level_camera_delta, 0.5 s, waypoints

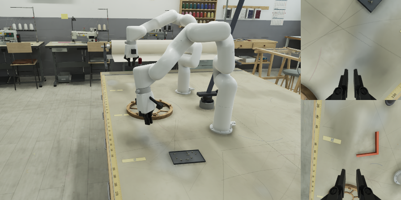R -141 414 1906, 0 100 0, 89 0 45, 24. L 0 550 1159, 17 98 -11, -63 2 -78, 12. Camera 645, 1 35 93, 100 -2 0

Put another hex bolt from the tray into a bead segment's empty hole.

L547504408483442466500
